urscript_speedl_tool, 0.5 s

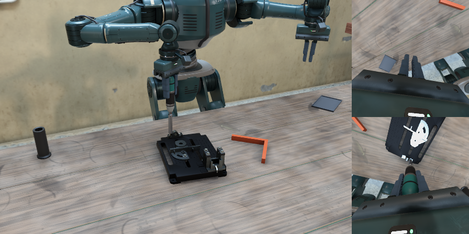R -20 451 1067, 1 100 -1, -61 0 -79, 30. L 492 378 1225, 0 100 0, -95 0 30, 9. Base. Camera 655, 0 45 89, 100 0 0

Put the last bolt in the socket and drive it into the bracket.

speedl(in_tool([0.002, -0.001, 0.012, 0.00, 0.00, 0.00]), a=5) # right
rq_move(255) # right
speedl(in_tool([0.000, 0.000, 0.000, 0.00, 0.00, 0.00]), a=5) # left
rq_move(233) # left
set_base([0.000, 0.000, 0.000])
